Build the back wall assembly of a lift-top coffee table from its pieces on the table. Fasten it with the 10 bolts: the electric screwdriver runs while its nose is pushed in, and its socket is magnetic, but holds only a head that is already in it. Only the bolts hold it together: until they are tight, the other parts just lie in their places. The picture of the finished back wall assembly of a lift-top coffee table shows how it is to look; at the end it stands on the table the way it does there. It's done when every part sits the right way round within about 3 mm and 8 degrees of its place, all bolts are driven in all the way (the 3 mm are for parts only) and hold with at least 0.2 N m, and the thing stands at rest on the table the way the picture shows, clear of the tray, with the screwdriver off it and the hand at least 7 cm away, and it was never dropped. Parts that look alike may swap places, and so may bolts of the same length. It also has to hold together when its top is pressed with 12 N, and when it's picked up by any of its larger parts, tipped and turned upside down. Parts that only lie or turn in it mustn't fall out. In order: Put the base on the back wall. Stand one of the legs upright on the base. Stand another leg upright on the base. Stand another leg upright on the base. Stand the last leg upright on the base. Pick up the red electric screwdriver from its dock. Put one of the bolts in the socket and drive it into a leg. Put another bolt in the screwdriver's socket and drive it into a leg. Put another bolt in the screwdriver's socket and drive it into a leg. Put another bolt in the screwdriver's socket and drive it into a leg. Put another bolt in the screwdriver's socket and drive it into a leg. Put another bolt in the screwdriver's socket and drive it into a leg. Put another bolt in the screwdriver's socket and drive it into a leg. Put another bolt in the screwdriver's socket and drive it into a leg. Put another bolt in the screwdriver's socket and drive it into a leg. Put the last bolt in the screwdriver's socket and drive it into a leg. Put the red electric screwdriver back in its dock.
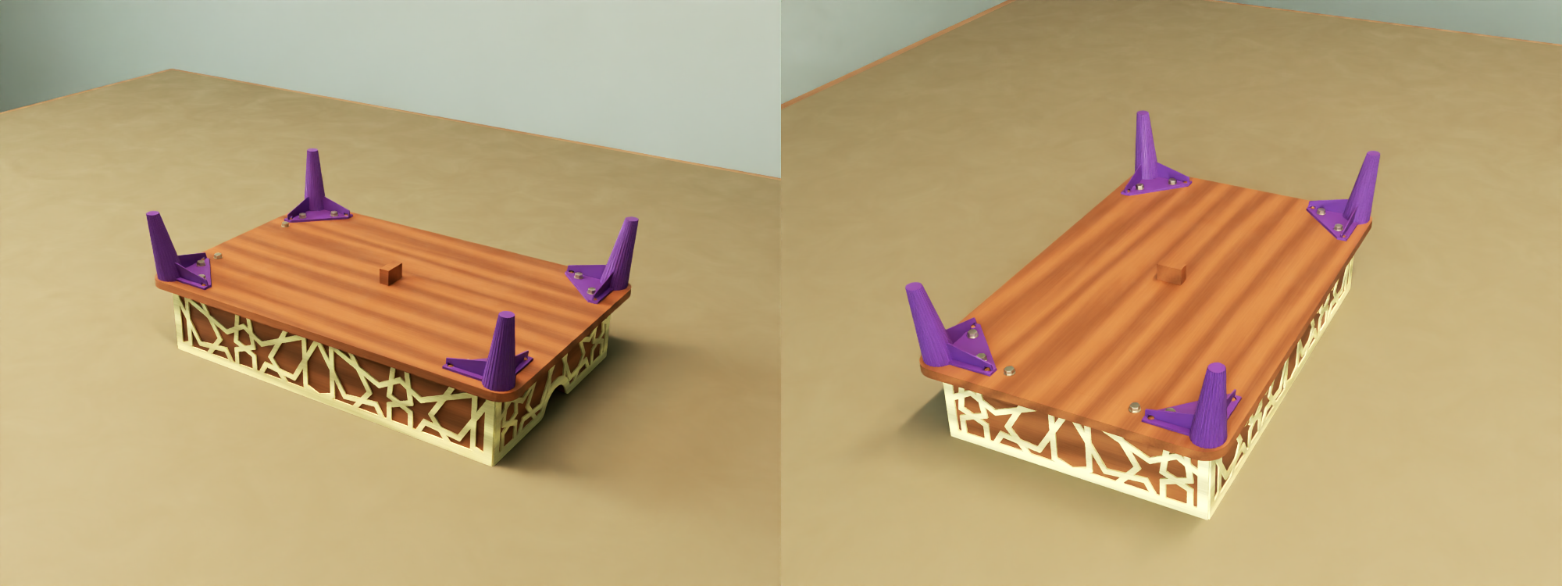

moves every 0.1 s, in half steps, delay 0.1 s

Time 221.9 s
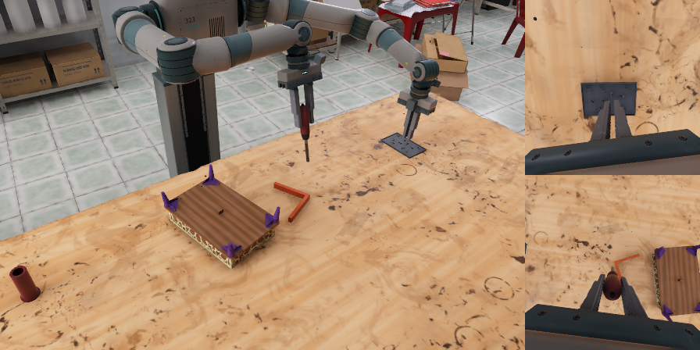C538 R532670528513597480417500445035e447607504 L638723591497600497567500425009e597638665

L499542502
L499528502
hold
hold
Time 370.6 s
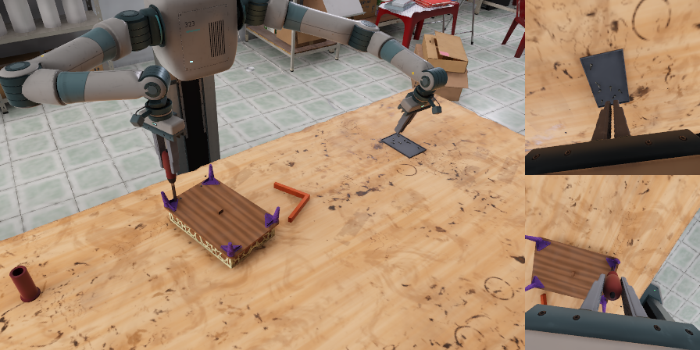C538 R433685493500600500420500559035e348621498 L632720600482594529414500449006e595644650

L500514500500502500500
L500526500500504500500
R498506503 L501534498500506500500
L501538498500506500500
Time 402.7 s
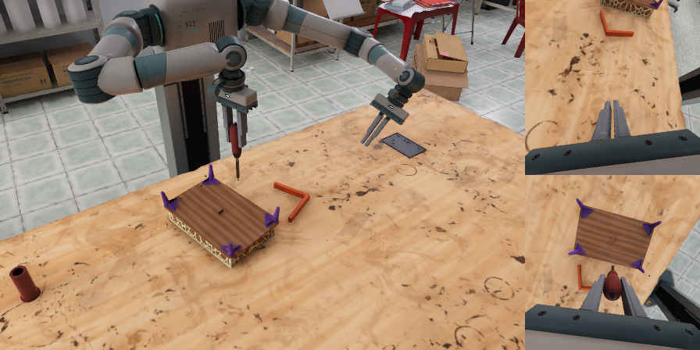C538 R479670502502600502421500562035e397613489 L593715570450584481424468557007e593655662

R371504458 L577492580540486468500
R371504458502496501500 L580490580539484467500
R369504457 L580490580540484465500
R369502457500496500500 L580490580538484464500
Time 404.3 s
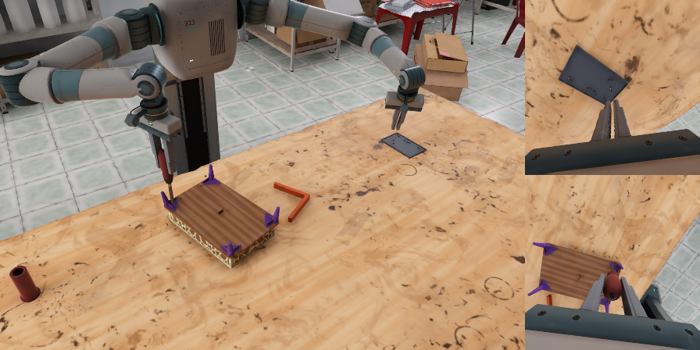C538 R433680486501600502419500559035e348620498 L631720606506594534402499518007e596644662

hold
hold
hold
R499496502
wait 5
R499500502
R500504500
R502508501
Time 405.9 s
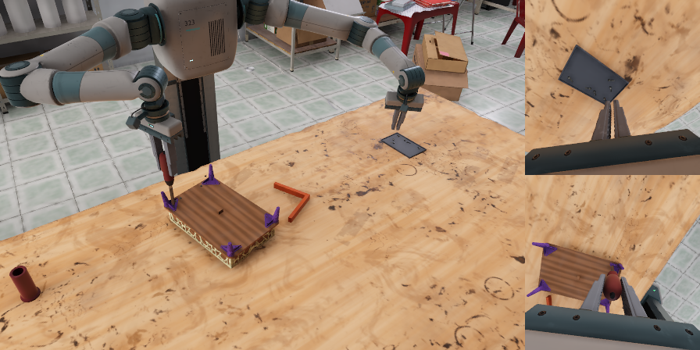C538 R433682486501600502419500559035e348621497 L631720606506594534402500518007e596644662

R498506503
R498504503
R499504502
R497504500
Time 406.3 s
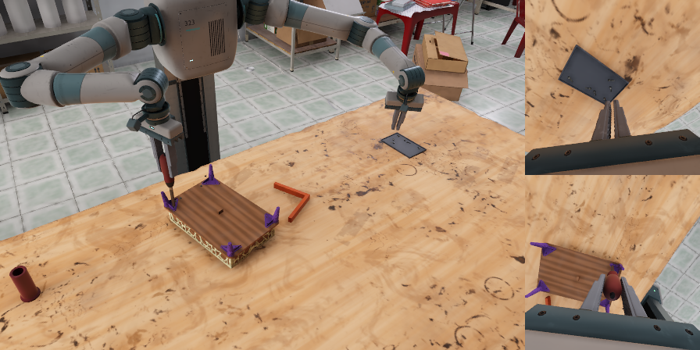C538 R433684486501600502419499559035e348621497 L631720606506594534402500518007e596644662

R497504500
R497504500
R499496502
hold
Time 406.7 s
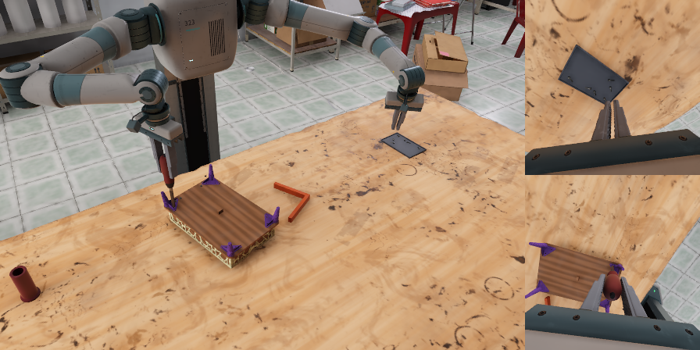C538 R433684486501600502419500559035e348622497 L631720606506594534402500518007e596644662

hold
hold
hold
hold
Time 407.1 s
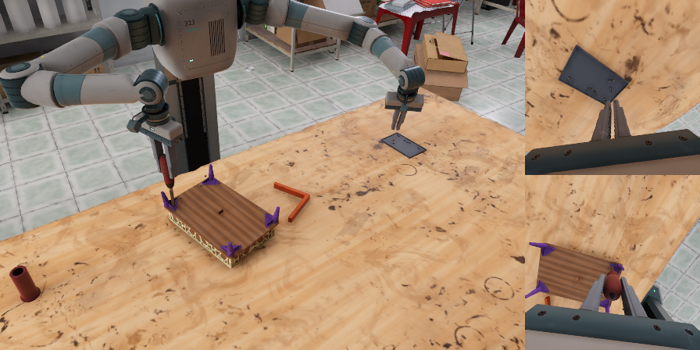C538 R433684486501600502419499559035e348622497 L631720606506594534402500518007e596644662

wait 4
R497498500
hold
R497500500
hold
R499502502
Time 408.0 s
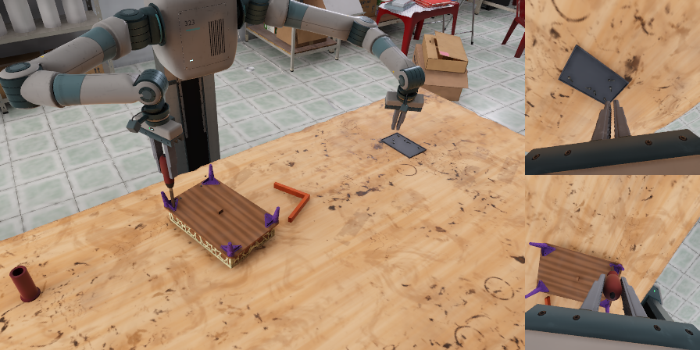C538 R433684486501600502419500559035e348622497 L631720606506594534402500518007e596644662

R499504502
hold
R499506502
hold
R499506502
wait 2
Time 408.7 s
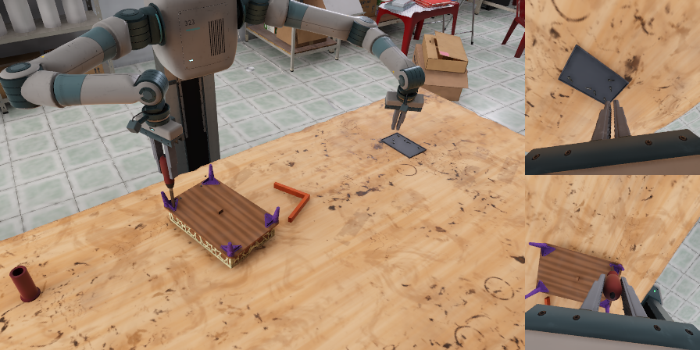C538 R433684486501600502419499559035e348622497 L631720606506594534402500518007e596644662

hold
hold
hold
R497504500
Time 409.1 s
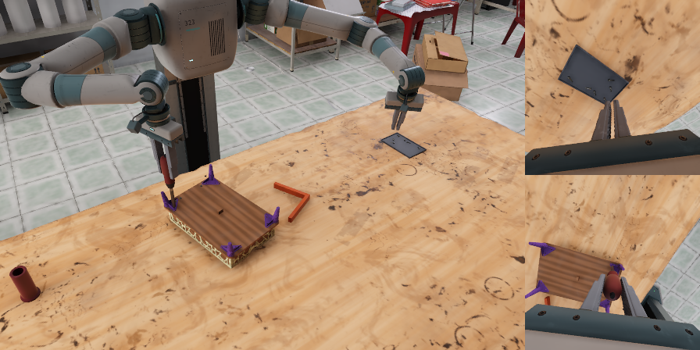C538 R433685486501600502419500559035e348622497 L631720606506594534402500518007e596644662

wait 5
R497506500
hold
hold
hold
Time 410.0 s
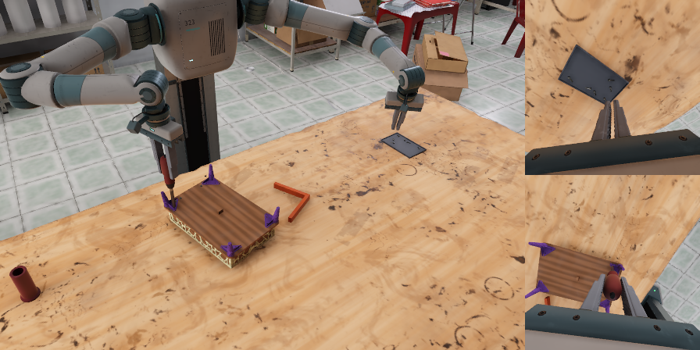C538 R433685486501600502419499559035e348622497 L631720606506594534402500518007e596644662

hold
hold
hold
Re504512498
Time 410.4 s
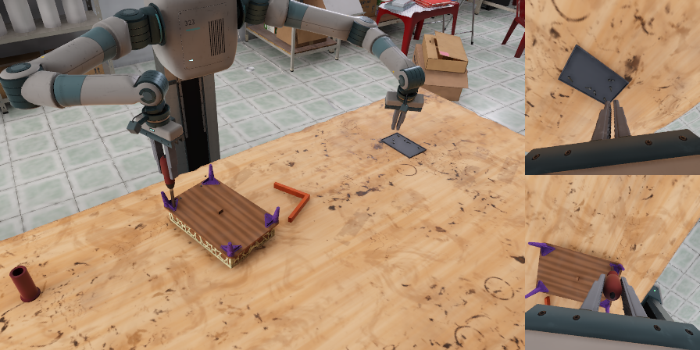C538 R433685486501600502419499559035e348622497 L631720606506594534402500518007e596644662

hold
R499506502
hold
hold
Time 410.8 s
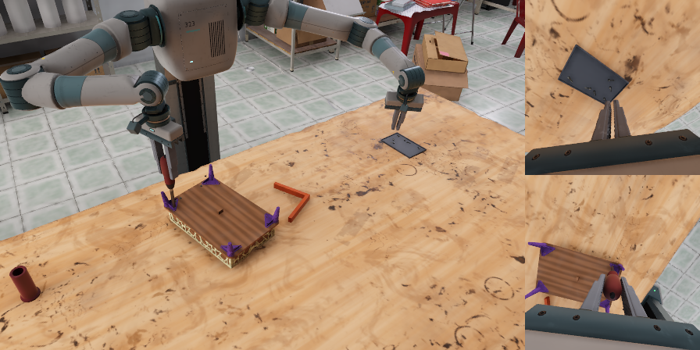C538 R433685486501600502419499559035e349623497 L631720606506594534402500518007e596645662

hold
R497506500
hold
hold
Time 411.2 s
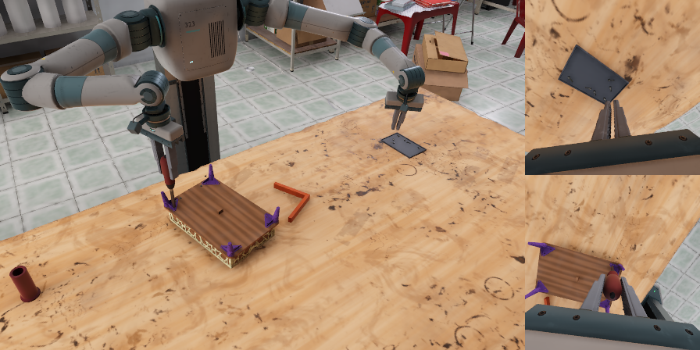C538 R433685486501600502419499559035e349623497 L631720606506594534402500518007e596645662

R497506500
hold
hold
R497506500 L497506500
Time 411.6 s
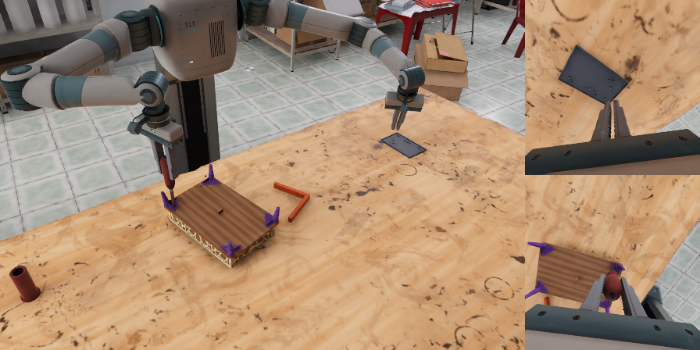C538 R433685486501600502419499559035e349623497 L631720606506594534402500518007e596645662

L498518499
L497530498
R497506500 L498536496500502500500
L496538495
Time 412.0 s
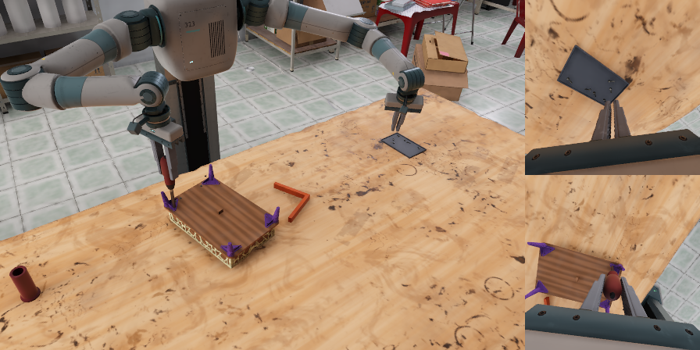C538 R433686486501600502419499559035e349623497 L631722606506594534402500518007e596646662

L496536495
R497506500 L495530496
hold
hold
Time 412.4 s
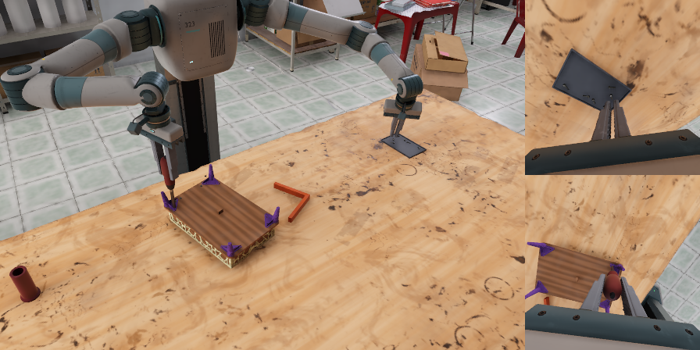C538 R433686486501600503419499559035e349623497 L630728605506594534402499519007e595648660

R499506502
hold
hold
R497506500
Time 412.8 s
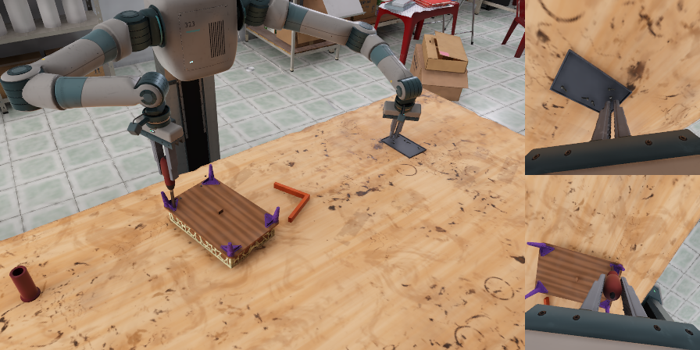C538 R433686486501600502419499559035e349624497 L630730605506594534402500519007e595649660

hold
R497506500 L500500500
L500504500
L500506500
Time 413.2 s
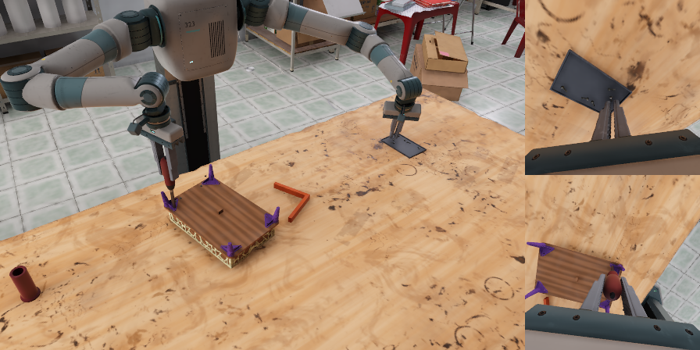C538 R433686486501600502419499559035e349624497 L630730605506594534402500519007e595649660

L499508502
R497506500 L499508502
L499506502
L499498502
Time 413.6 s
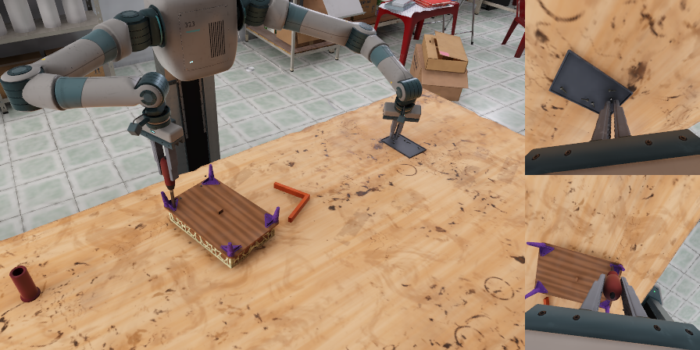C538 R433686486501600502419499559035e349624497 L630731605506594534402500519007e595650660

R499508502
hold
hold
hold
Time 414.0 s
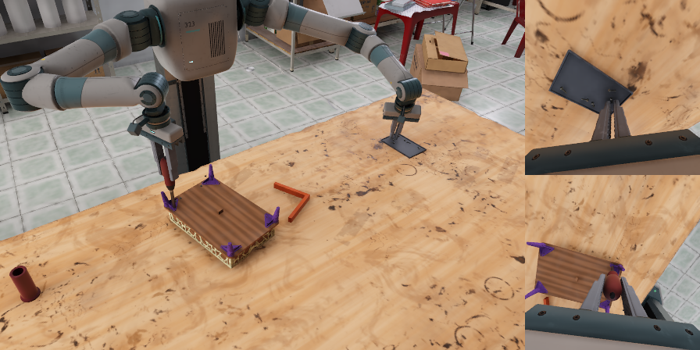C538 R433686486501600502419499559035e349624497 L630731605506594534402500519007e595650660

hold
L497498500
hold
hold
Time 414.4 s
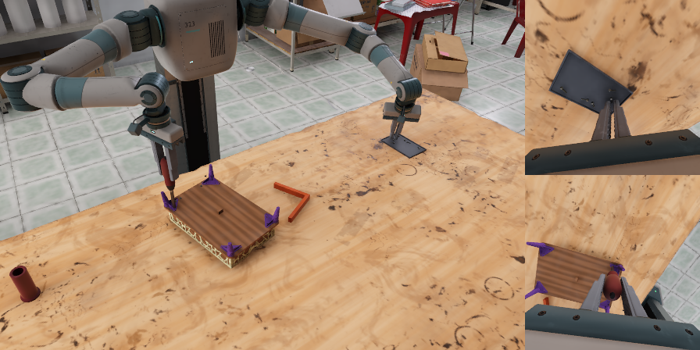C538 R433686486501600502419499559035e349624497 L630731605506594534402500519007e595650660

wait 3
L500496500
L500496500498502499503
L500494500498502499503
L498496499496500499503
L498498496492500501503
L496498495488500503503
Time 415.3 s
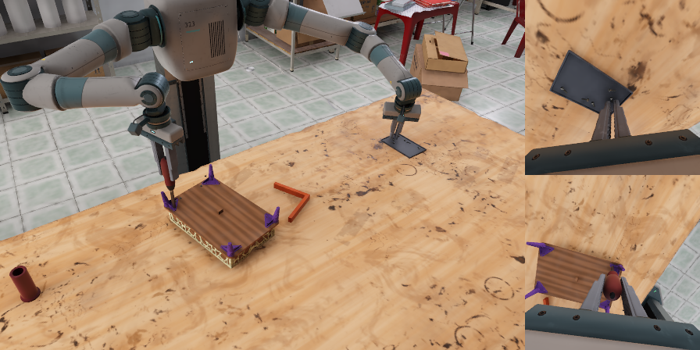C538 R433686486501600502419499559035e349624497 L630730605507594533402500519007e595649661

L496498492485500503503
L496498489482500504497
L496500489482500504500
L496500492480500502500
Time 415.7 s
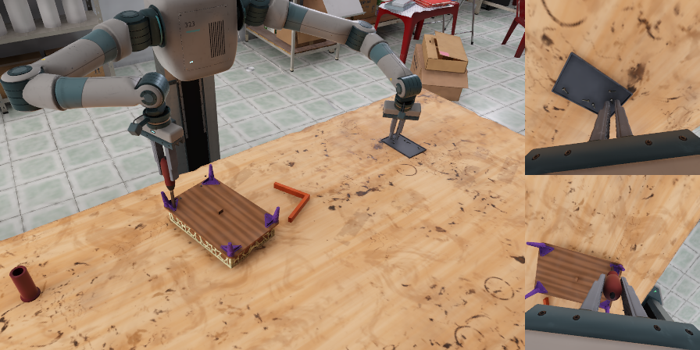C538 R433686486501600502419499559035e349624497 L630730604505596527402500519005e595649664

L497500498476500504500
L499500502471500505500
L501500506469500507500
L501500506472500506500
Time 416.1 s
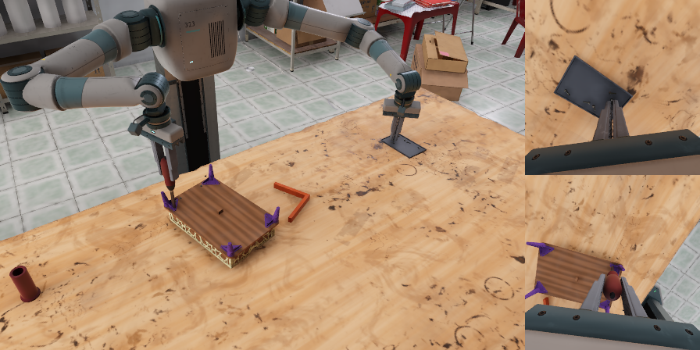C538 R433686486501600502419499559035e349624497 L630731603503599515402500519004e595648670

hold
hold
hold
R497508500
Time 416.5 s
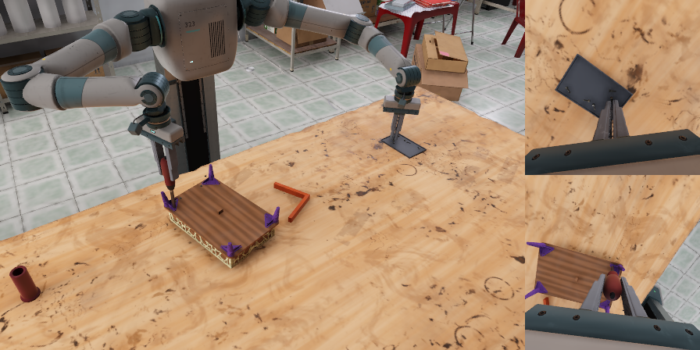C538 R433686486501600502419500559035e349624497 L630731604501600504402500519004e594647677

hold
hold
hold
L499502502
L499504502
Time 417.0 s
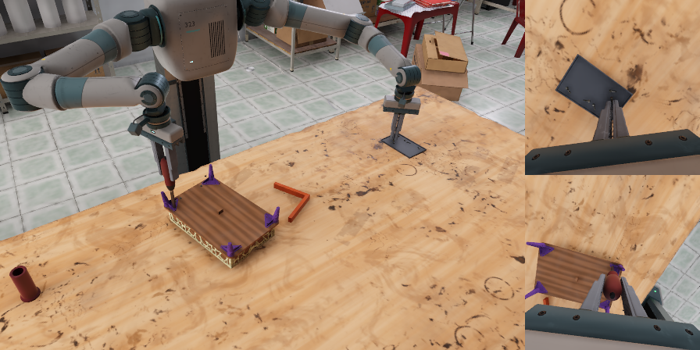C538 R433686486501600502419499559035e349624497 L630731604500600503402500519004e594647677

L497508500
L497506500
L497504500
L497498500
hold
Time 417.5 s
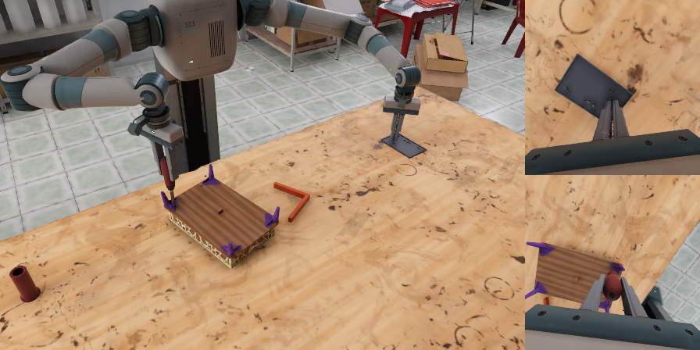C538 R433686486501600502419500559035e349624497 L630732604501600503402500519004e594647677

hold
hold
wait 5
L498498499500500500495
hold
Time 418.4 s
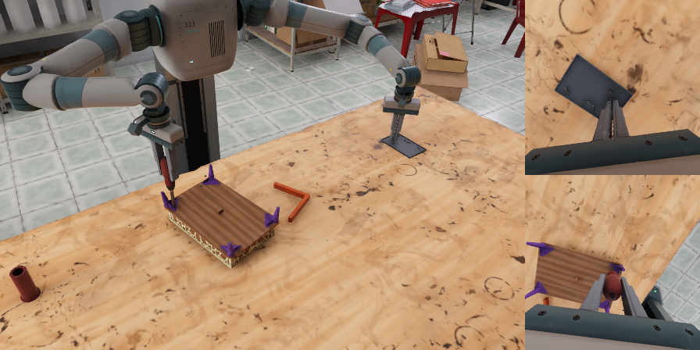C538 R433686486501600502419499559035e349624497 L630732604500600503402500519004e594647677

hold
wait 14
R499506502
R499500502
R504496505498500503500
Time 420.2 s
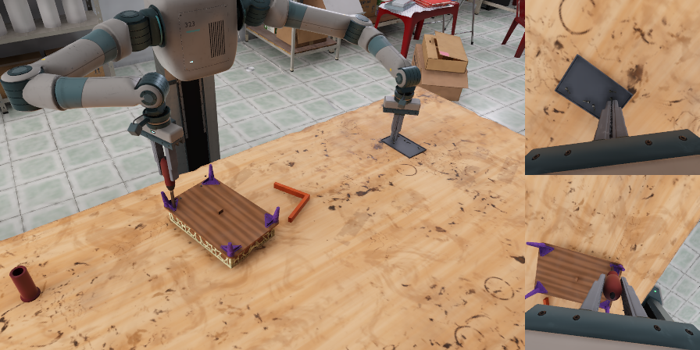C538 R433686486501600502419499559035e349624497 L630732604500600503402500519002e594647677

R515496514489500511500
R526500522481500521500 L499498502
R531506529475500529500
R534508531472500529500
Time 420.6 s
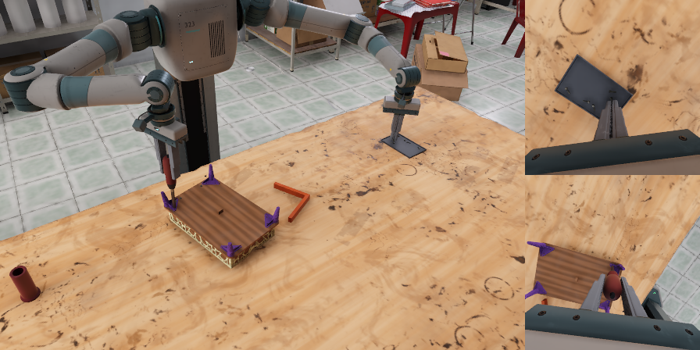C538 R435686488496600498419498559035e353623495 L630732604500600503402500519002e594647677

R534512531471500531500e617482469
R534512531471498531500e625468473 Le500502497
R534516531471498531500e634458477
R531514529474498528500e628456485
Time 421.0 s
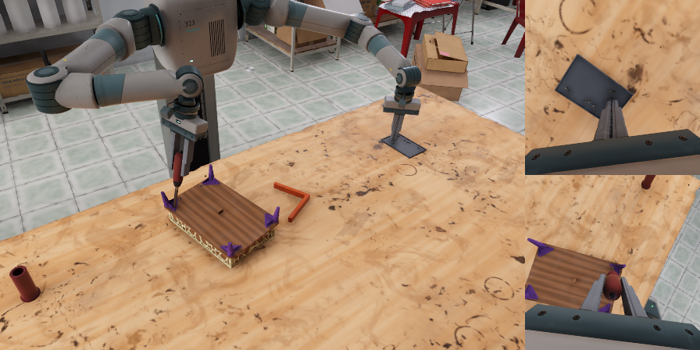C538 R440687492479596483420493560035e370621490 L630732604500600503402500519002e594646677

R523502523481500518500e593458494
R513490515e556456500
R508474509e525446504
R502466507e515442504
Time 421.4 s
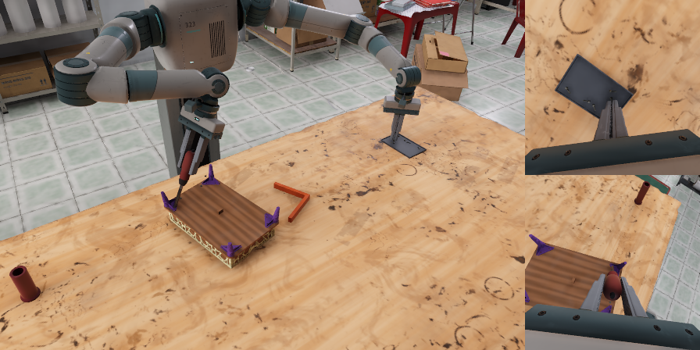C538 R445688496467590472421489561035e387614489 L630732604500600503402500519002e594647678

R502472504
hold
hold
hold
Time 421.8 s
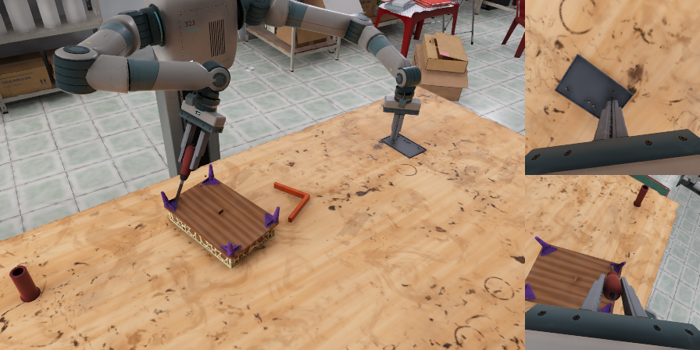C538 R445684496467590472421490561035e388607489 L630732604500600503402500519002e594647677

hold
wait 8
R500496503500498500500 L497494500
R518494509503492500500e522484502 L497472500
R539492518506484499500e540468503 L495448496497500500500
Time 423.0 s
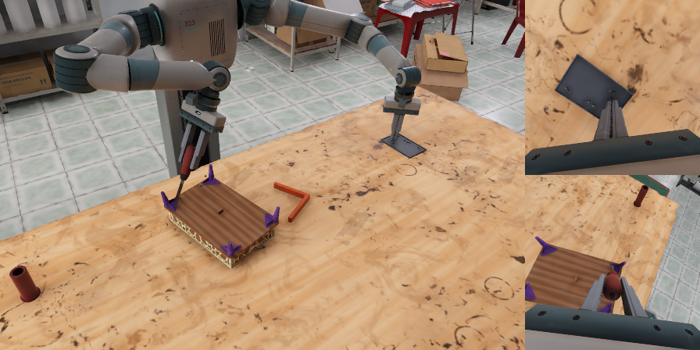C538 R446684496467590472421490560035e388607489 L630732604500600503402500519002e594646677

R569486528510474497500 L478434480492506507500
R592482538512466497500 L457438461488510516500
R611478546515460497500e589480509 L433456440480518525500
R623476550516458495500 L420474428475522532500
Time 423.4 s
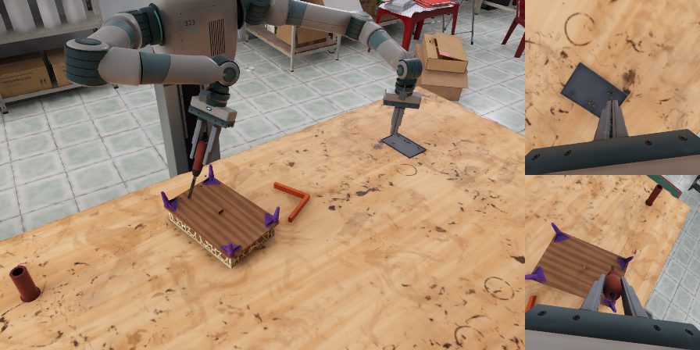C538 R456683500471592472414488549035e396603490 L627723600497600500403497522002e595644678

R629476552515454494500 L412488421473524535500
R628476554515454494500 L407492421470524535500
R625476554513452493500 L406490419467524535500
R624476553513452493500 L406488419466524534500
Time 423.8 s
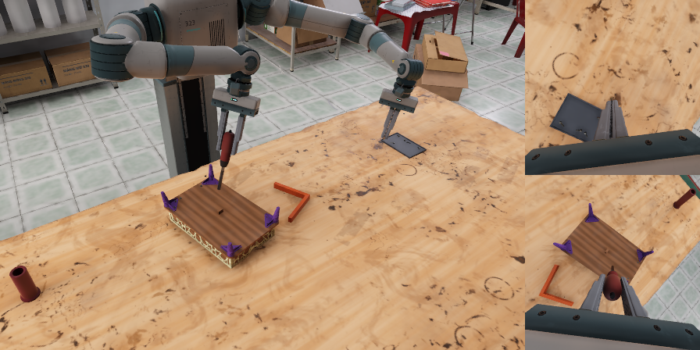C538 R475679508480595474405487527035e410601492 L614721589478597488408484535002e595646676

R624474553511452493500e589494526 L407488418464522533500
R626476552509452492500 L407488415463522532500
R629474552509452492500 L409488415463522532500
R632474552507452491500 L411488416461522531500
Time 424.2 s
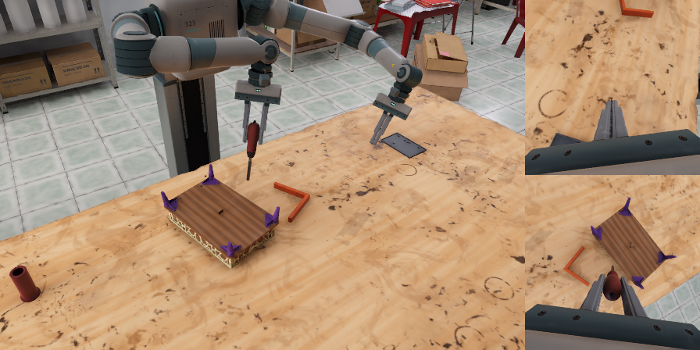C538 R495676515489597476401489501035e424600495 L601720576460588474416477549002e594651672

R630474550506452492500 L411486419461520531500
R630474548505452491500 L410486420460518529500
R629472549505452491500 L412484421458518528500
R628474551503452490500e584498545 L412484421458518528500
